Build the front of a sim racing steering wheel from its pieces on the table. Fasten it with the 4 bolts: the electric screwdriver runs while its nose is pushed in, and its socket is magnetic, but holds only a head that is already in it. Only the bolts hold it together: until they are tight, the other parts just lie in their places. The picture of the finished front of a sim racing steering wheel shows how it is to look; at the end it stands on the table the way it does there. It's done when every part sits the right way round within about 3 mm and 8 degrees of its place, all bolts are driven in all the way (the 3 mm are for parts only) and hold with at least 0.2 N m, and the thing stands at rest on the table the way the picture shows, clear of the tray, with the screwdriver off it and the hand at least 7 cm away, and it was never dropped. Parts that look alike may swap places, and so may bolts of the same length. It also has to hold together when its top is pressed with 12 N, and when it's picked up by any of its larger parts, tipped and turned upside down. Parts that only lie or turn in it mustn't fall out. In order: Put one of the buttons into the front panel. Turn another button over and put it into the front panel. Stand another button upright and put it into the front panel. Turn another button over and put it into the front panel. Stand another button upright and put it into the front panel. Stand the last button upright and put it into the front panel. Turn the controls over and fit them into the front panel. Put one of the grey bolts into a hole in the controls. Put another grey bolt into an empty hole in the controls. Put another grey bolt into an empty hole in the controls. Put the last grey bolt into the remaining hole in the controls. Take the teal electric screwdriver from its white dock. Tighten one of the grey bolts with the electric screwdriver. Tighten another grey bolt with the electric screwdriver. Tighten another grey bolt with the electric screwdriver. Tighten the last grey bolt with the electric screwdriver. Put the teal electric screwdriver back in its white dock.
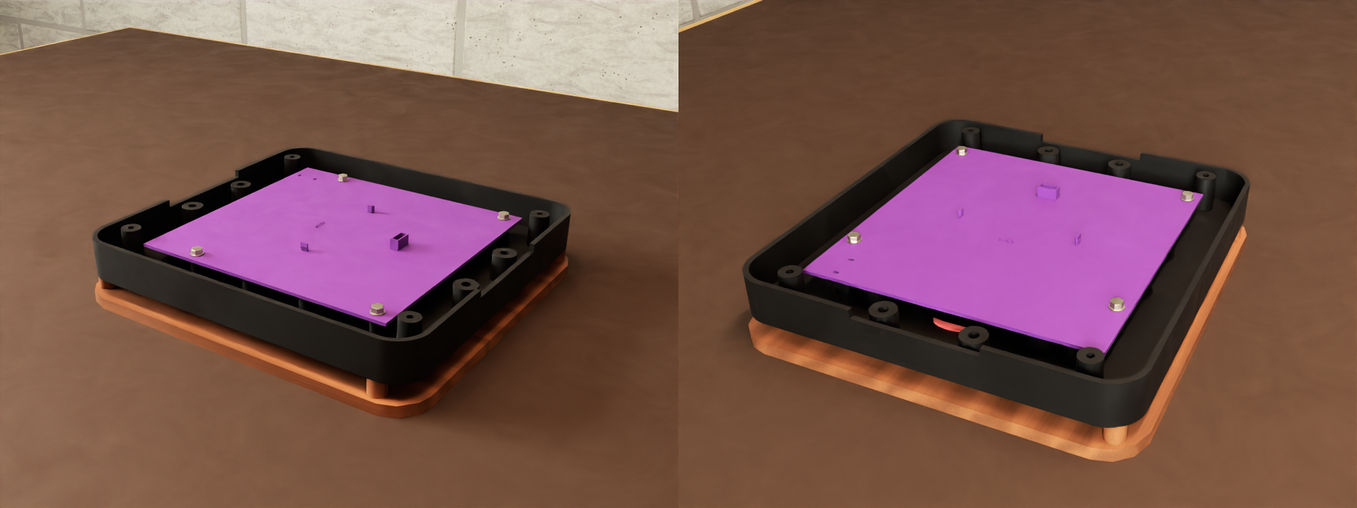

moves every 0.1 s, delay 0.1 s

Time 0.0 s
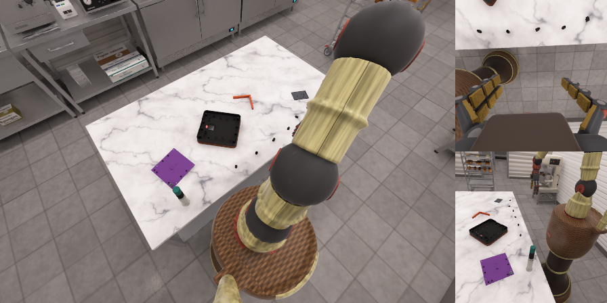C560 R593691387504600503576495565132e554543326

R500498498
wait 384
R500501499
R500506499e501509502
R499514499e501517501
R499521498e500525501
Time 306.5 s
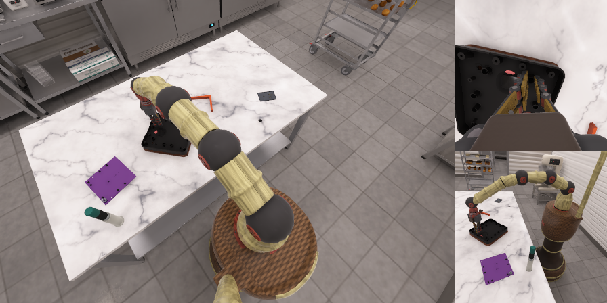C560 R399733432499600505487495599014e459613360

hold
R500501499
R500501498
R501500498
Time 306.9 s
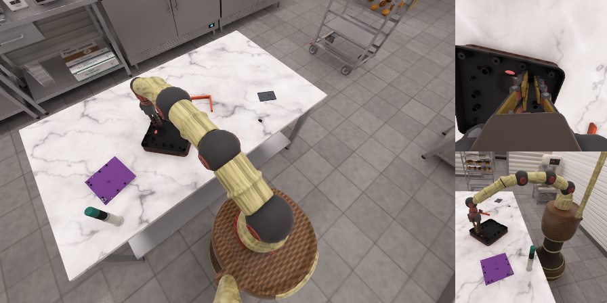C560 R398733432500600504487496599014e458614360

hold
hold
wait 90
R502500498500500500514
R502500498500500500507
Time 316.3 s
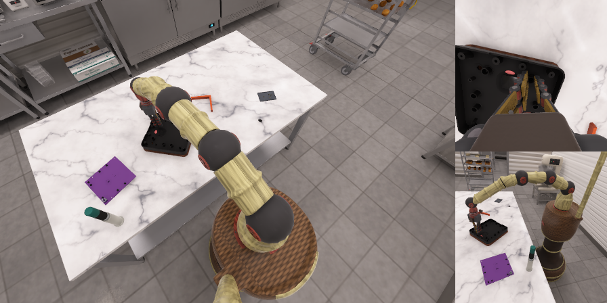C560 R398733432500600505487495599014e458614360

hold
hold
hold
hold
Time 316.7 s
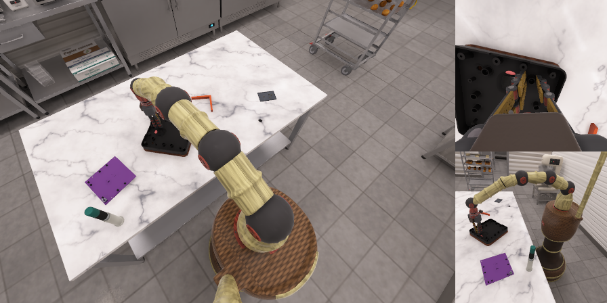C560 R399734431500600505487495599024e459614360

R502498500
hold
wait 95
R502498499500500501509
R502496499
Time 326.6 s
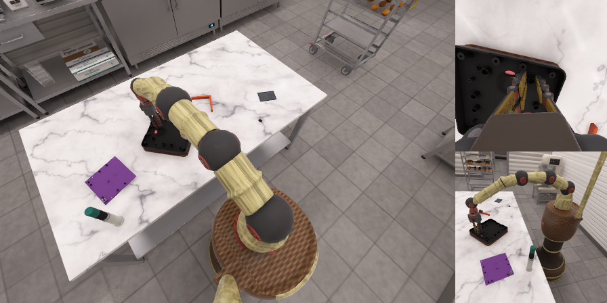C560 R399734431500600505487495599022e459614360

R502493500
R502487500
R503483500
R510478500500501500500
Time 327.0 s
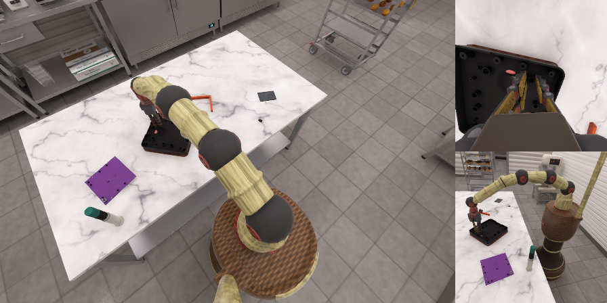C560 R399732431499600505487495599024e459612360

R520476501500503500500
R533475502500504501500
R544477502500505502500
R552481501500506502500
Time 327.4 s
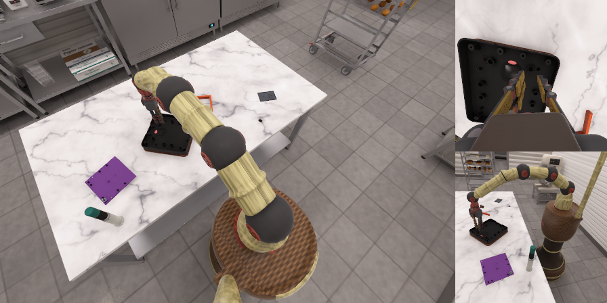C560 R406724432499600505490495599031e464601359

R555486499501507501500
R557490500501507501500
R558493503500506501500
R559494506500506501500
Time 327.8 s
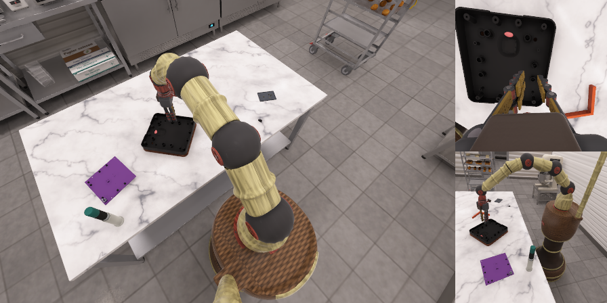C560 R426718432496600507499493600031e476586358

R559493505500506501500
R559492504500506501500e529483506
R559492504500506501500
R558493504501506501500
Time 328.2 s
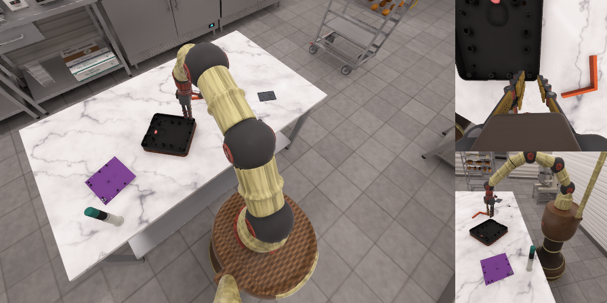C560 R450717434495600507508493599031e489578359

R557497502500507501500
R555498503500507501500
R555499504501506501500
R556500503501506501500
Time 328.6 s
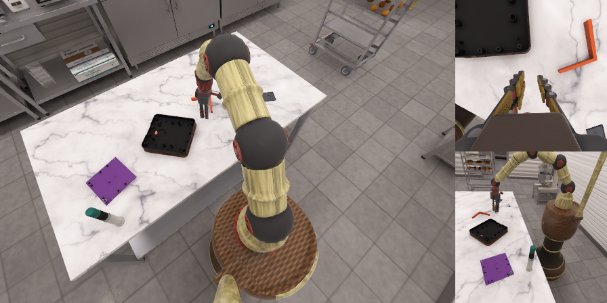C560 R472717436493599508517493598031e501574360

R557500502501506501500
R557502502500506501500
R556504502500506501500
R556505501500507501500
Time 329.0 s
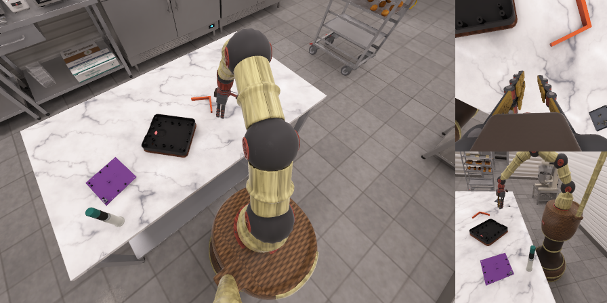C560 R495718438491599510525492596031e513572361

R556505500500506501500
R556506499501506501500
R556507500501506501500
R556510500500507501500
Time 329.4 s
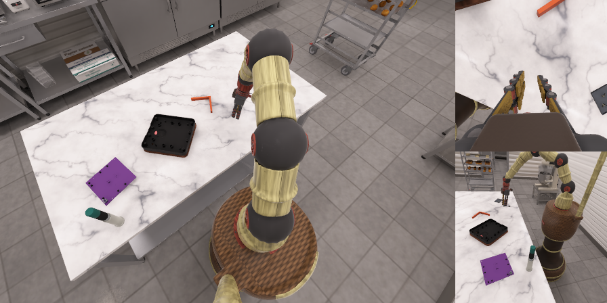C560 R517721438490599511534493594031e526573362

R556511503500507501500
R554515503500506501500
R551517504501506501500
R543520502501505501500
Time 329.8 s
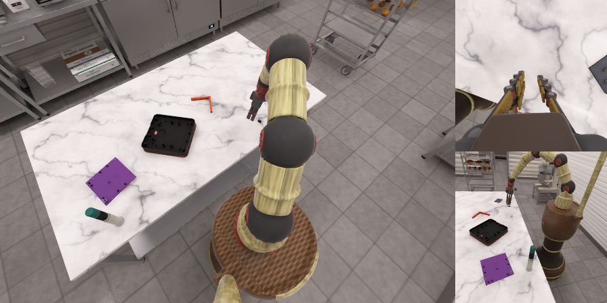C560 R539726440488599512542494590031e538577364

R533520501501504501500
R519515500
R507509499
R501503499
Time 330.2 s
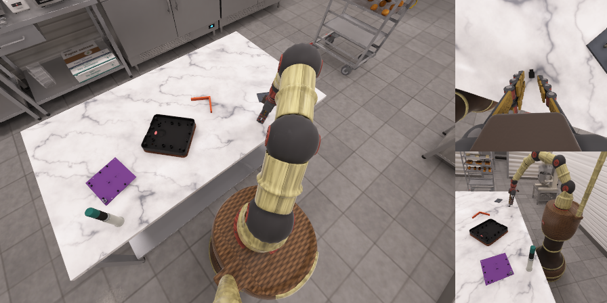C560 R552734440487598513547495588031e547585367

hold
R500498499
hold
hold
